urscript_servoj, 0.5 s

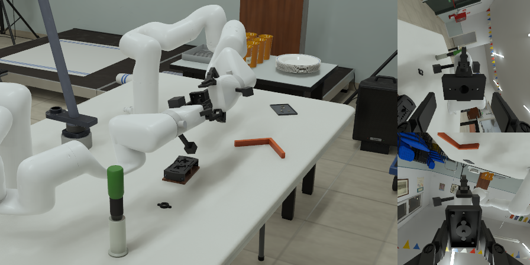R joints 112 -102 -97 140 -27 18 90, 464 -23 230, 0 100 0, -97 0 -25, 50. L joints 112 -77 -93 139 36 23 -47, 464 37 229, -1 -100 0, -25 0 97, 89. Camera 1199 -1410 786, -43 82 -37, 88 47 2
servoj([1.9625, -1.7759, -1.6965, 2.4458, -0.4778, 0.3103, 1.5748]) # right
rq_move(111) # right
servoj([1.9549, -1.3364, -1.6254, 2.4334, 0.6370, 0.4054, -0.8161]) # left
rq_move(0) # left

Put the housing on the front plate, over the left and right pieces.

servoj([1.9623, -1.7766, -1.6969, 2.4461, -0.4779, 0.3094, 1.5739]) # right
rq_move(138) # right
servoj([2.0451, -1.3780, -1.6101, 2.4176, 0.6613, 0.3080, -0.8400]) # left
